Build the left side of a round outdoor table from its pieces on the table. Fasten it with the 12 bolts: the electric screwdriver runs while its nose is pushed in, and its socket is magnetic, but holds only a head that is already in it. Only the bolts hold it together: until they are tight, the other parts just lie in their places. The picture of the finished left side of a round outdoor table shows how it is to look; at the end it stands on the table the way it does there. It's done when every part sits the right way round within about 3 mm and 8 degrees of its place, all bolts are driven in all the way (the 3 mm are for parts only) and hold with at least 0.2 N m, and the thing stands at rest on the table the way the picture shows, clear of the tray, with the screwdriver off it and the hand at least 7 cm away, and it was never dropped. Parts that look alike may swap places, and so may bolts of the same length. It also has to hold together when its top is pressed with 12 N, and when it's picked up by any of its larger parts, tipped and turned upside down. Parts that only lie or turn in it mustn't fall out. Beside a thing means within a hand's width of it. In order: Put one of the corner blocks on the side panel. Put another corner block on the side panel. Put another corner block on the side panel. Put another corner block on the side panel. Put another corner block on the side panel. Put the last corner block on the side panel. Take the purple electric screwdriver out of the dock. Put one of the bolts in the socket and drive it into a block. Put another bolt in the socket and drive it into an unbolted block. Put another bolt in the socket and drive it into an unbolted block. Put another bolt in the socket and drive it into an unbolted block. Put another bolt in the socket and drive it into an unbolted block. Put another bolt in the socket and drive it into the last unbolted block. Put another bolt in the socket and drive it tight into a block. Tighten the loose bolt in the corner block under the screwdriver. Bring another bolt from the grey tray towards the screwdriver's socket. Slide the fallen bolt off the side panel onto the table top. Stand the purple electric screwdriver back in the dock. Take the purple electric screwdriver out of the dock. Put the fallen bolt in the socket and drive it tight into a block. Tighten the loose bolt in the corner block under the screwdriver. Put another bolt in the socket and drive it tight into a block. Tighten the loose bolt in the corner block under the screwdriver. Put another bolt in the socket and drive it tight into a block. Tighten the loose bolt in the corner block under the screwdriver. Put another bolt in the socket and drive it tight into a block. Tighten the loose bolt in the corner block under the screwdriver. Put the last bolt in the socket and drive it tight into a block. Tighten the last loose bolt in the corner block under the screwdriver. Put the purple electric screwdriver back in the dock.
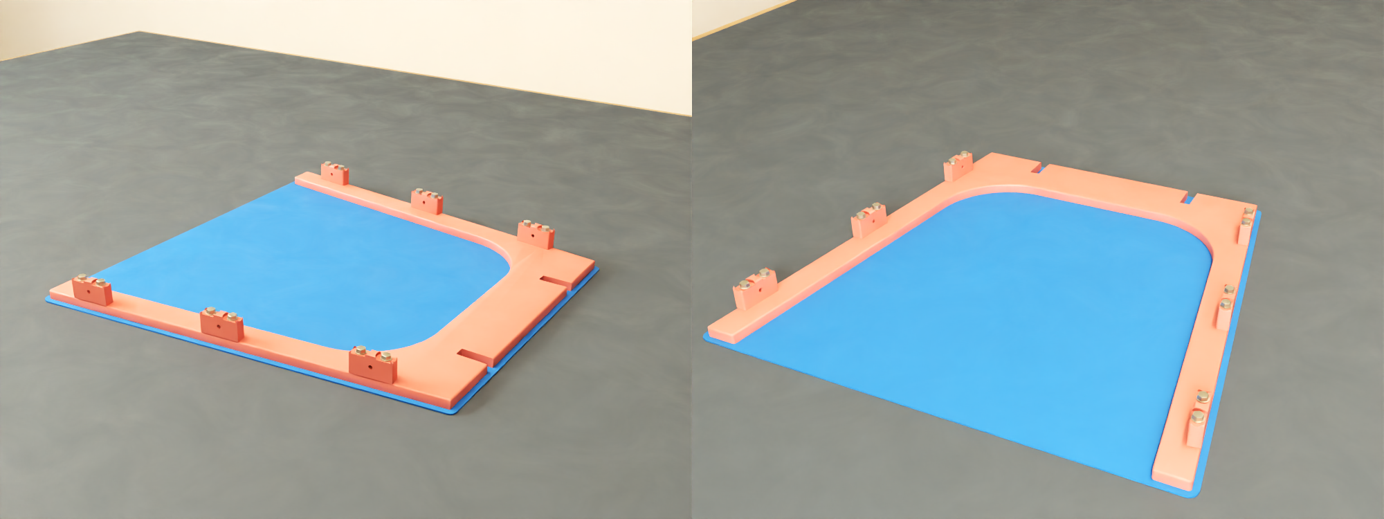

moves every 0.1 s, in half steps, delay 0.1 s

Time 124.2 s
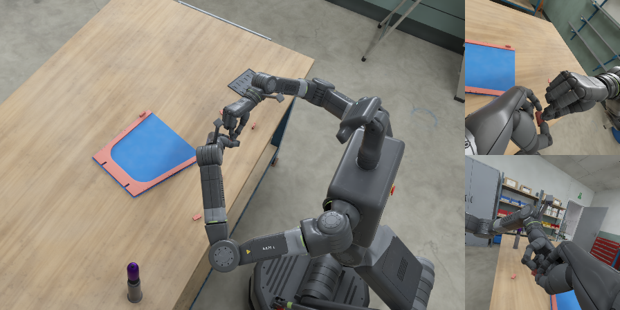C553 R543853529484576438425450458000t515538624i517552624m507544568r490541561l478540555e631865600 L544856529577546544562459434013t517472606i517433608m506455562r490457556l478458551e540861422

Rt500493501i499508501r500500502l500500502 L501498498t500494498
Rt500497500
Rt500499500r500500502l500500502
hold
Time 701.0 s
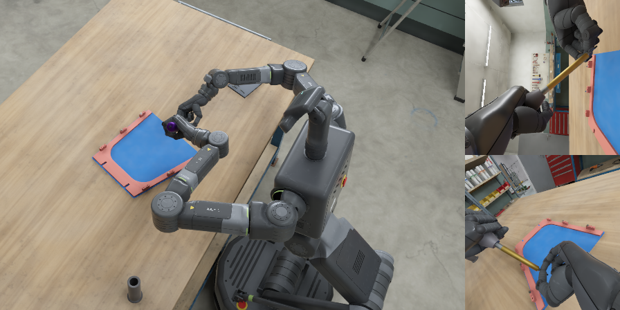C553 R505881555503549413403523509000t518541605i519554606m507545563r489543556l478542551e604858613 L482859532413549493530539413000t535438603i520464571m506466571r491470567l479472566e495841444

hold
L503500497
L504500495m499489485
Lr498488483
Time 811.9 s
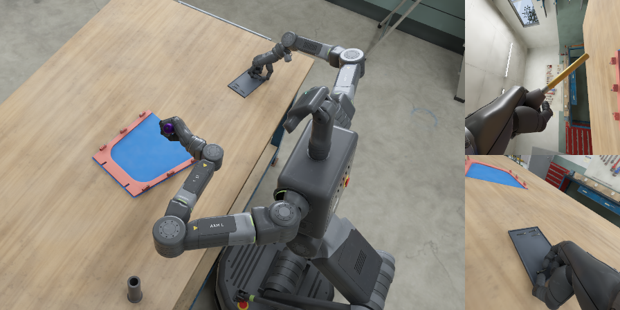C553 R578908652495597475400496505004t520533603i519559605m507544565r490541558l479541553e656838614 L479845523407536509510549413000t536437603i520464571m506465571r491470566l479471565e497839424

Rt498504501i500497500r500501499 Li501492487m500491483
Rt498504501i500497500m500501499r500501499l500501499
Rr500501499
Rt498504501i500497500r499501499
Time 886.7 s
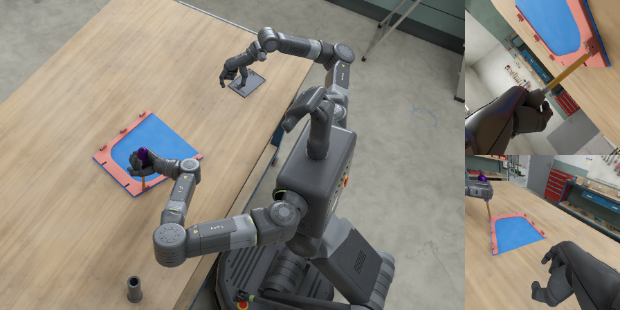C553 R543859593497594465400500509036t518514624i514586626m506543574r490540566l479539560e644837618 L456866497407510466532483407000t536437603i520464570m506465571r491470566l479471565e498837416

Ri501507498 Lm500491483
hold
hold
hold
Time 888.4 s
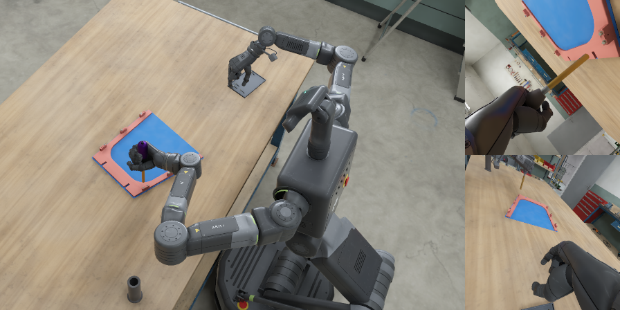C553 R553880617503599485409496460021t515523625i515575626m506543574r490540566l479539560e647839617 L456858497407510466532484407000t536437603i520464570m506465571r491470566l479471565e499832415

R523548557516462505500t500510500i501486500
R519538544515470504500t501507498i501491498r500500499
R514528530510478503500t502519493i503481493m500500497r500500497l500500498
R509518518507486501500t503529488i505473487 Lr499487487
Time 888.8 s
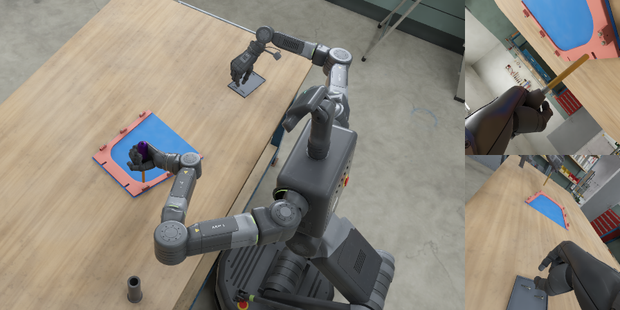C553 R557891629501600495422498437002t515535625i516559626m506543574r490540566l479539560e644842617 L456859497407510466532483407000t536437603i520464570m506465571r491470566l478471565e499833415

R507510511504492501500t503527488i505475488m500500497r500500497l501500497
R503504505503496500500t503524488i505477488m500500497r500500497l501501497 Lm500490483
R503500503502498501500t503521489i504479489m500500497
Rt502518492i503483492m500500497r500500497l500500498 Ll500489483
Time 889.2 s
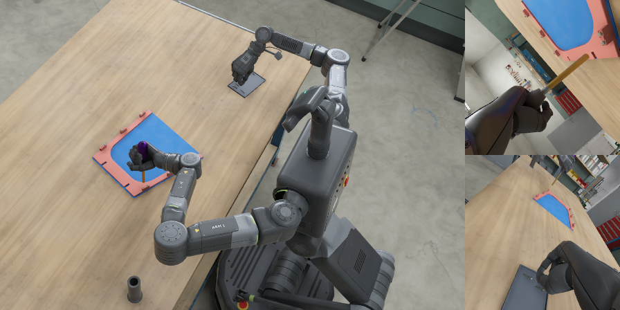C553 R558894632500600499427499432000t515543622i517552623m506543571r490540562l479539557e642844618 L456859497407510466532483407000t536437603i520464570m506465571r491470566l478471565e499833415

R501498498t500493503i499505503m500500505r500500505l500499504
R501498498
hold
Ri499502500
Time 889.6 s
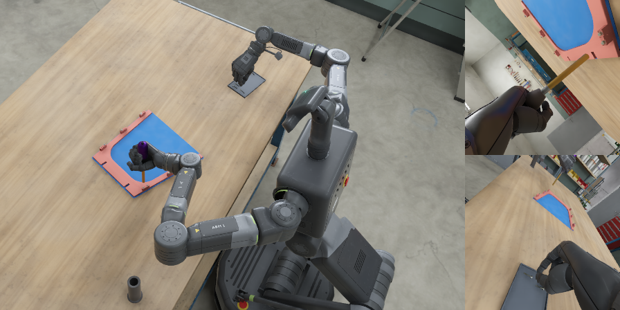C553 R559895633500600499427499431000t515540624i517555625m506543573r491540564l479539558e642844618 L456859497407510466532483407000t536437603i520464570m505465571r491470566l479471565e499833415

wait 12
Lr498487488
hold
hold
hold
hold
hold
hold
hold
hold
hold
hold
Lr499487487
hold
hold
hold
Lr498487487
hold
hold
hold
hold
Ll500490484
hold
Rt500503500i500499500
R503500497500498500500t500506500i501495500
R505504494
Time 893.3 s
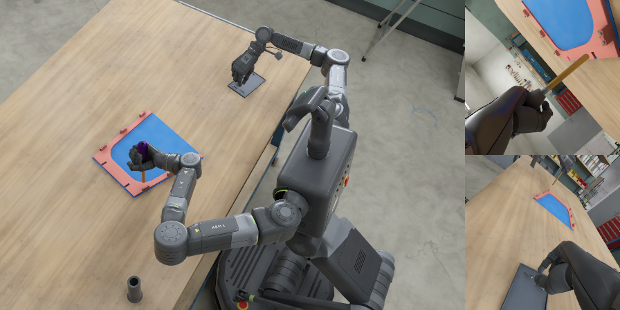C553 R559895633500600499427499431000t515537625i516557625m506543574r490540566l479539560e642844618 L456859497407510466532483407000t536437603i520464570m505465571r491470566l479471565e499833415

R508506491i501495500
R508508491501498498500t500505499i500496499 Ll500490483
R508508494t501510497i501491497m500500498r500500498l500500498
R501496498500500500500t501514495i502487495m500500497r500500497l500500497
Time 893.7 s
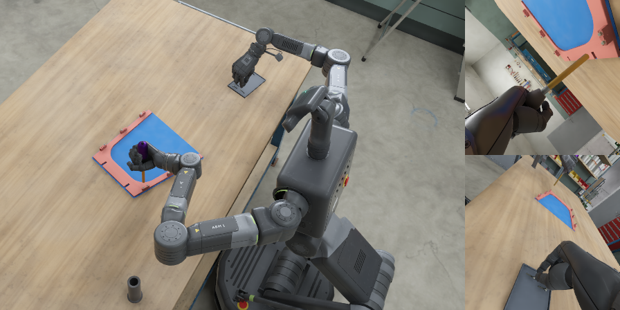C553 R560896632500600499428499430000t515541625i517553626m506543574r490540566l479539560e643844617 L456859497407510466532483407000t536437603i520464570m505465571r491470566l479471565e499833415

Rm500500497
Rm500500497r500500497l501500497
Rm500500497r500500497
Rm500500497l501501498
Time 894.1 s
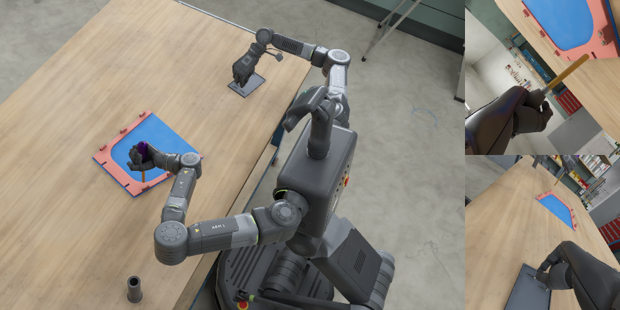C553 R560896632500600499428499430000t515543625i516553626m506543571r491540563l479539556e643844617 L456859497407510466532483407000t536437603i520464570m505465571r491470566l479471565e499833415

Rm500500497r499500497l500500498 Lm500490484
Rm500500497l500500498
Rm500500497r500500497l500500498
R501500498500498500500m500500497r500501497l500501498
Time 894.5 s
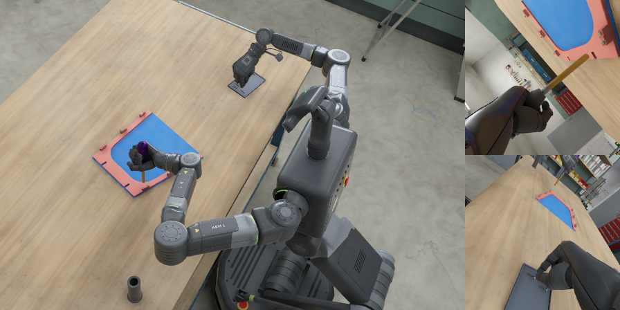C553 R560896632500600499428499430000t515543625i516553626m506544567r490540559l479539553e643844617 L456859497407510466532483407000t536437603i520464570m505465571r491470566l479471565e499833415

R503504497m500500497
R504506493m500501498l500501499
R505506491502498501500m500501498r500501499l500501499
R506506492m500501499 Lr499487486
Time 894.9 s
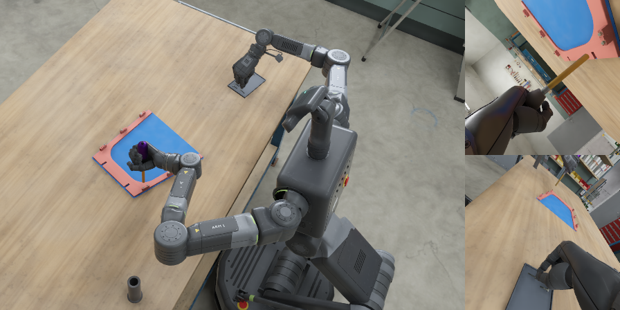C553 R560897631500600499429499430000t515543625i516553626m506544564r490541557l479540552e643844617 L456859497407510466532483407000t536437603i520464570m505465571r491470566l479471565e499833415

R505508494r500501499l500501499
R501508496r499502499
R500508497
R500508497 Lm500491483
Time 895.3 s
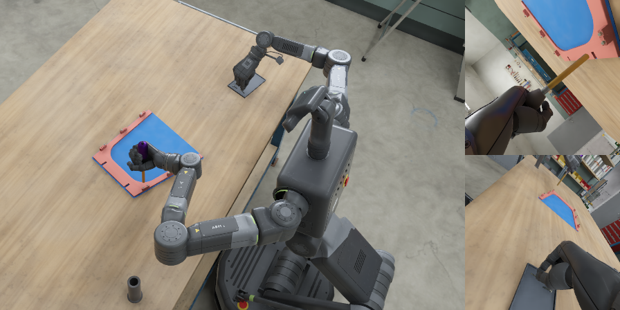C553 R560899631500600499429499429000t515543625i516553626m506545563r490542556l478541551e644844617 L456859497407510466532483407000t536437603i520464570m505465571r491470566l479471565e499833415

R500508497
R501508496
R501506498
R501502498
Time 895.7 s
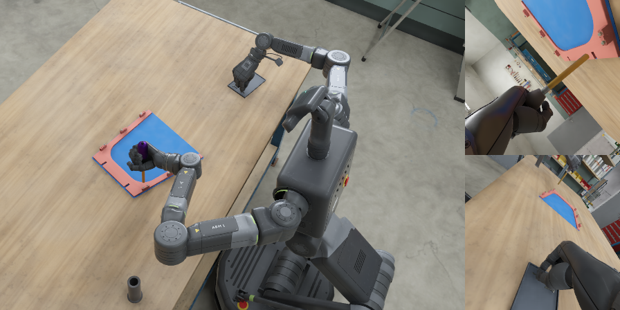C553 R560902631500600499429499429000t515543625i516553626m506545563r490543556l478542551e644845617 L456859497407510466532483407000t536437603i520464570m505465571r491470566l479471565e499833415

hold
R500498497
R501500498 Lr498487487l499490483
hold
R501500498
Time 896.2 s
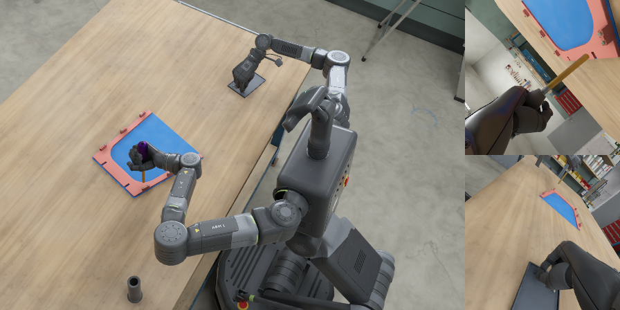C553 R560902631500600499429499429000t515543625i516553626m506545563r490543556l478542551e644845617 L456859497407510466532483407000t536437603i520464570m505465571r491470566l478471565e499833415

R501500498
Ll500490483
R501500498
Lm501491483
hold
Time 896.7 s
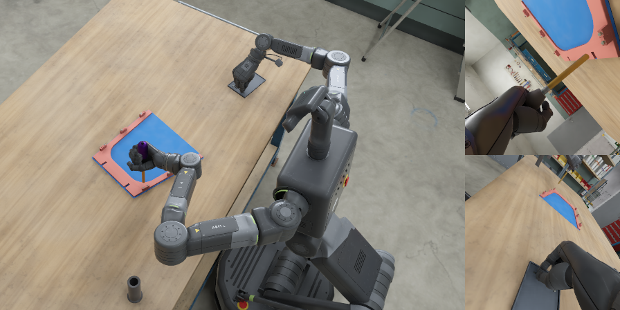C553 R560903631500600499429499429000t514545624i517551625m506545563r490543556l478542551e643845617 L456859497407510466532483407000t536437603i520464570m505465571r491470566l478471565e499833415

hold
Lr499487487
hold
hold
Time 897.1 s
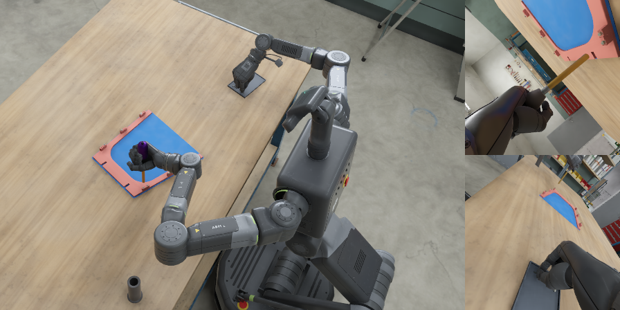C553 R560903631500600499429499429000t514545624i517551625m506545563r490543556l478542551e643845617 L456859497407510466532483407000t536437603i520464570m506465571r491470566l478471565e499833415

R501500498
R507500504
R514500509
R519500515
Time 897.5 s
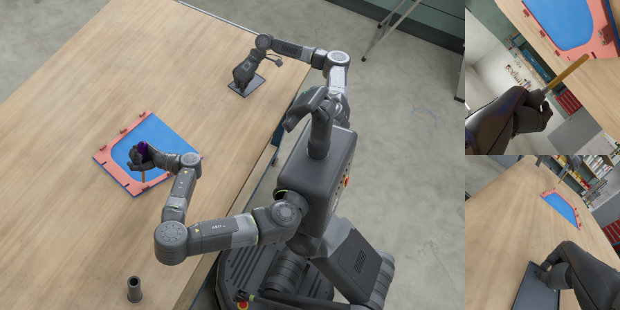C553 R561903631500600499429499429000t514545624i517551625m506545563r490543556l478542551e644845617 L456859497407510466532483407000t536437603i520464570m506465571r491470566l478471565e499833415

R519500515t502509497i502491497 Lm500491483l500490482
R516502513501500498500t502508497i501492497m500500501r500500501l500500501
R512502510t502509497i501491496
R511502506t502510497i501490496
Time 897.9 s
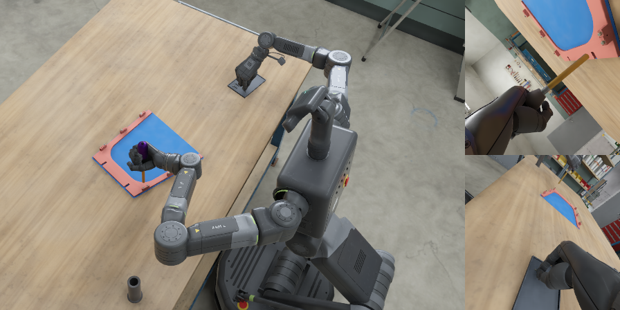C553 R563903634499600499429499429000t514545624i517551626m506545563r490543556l478542551e645845617 L456859497407510466532484407000t536437603i520464570m506465571r491470566l479471565e499833415

R509500505t502511496i502489496 Lr498487487
Rm500500499r500500499
hold
Rl501500499
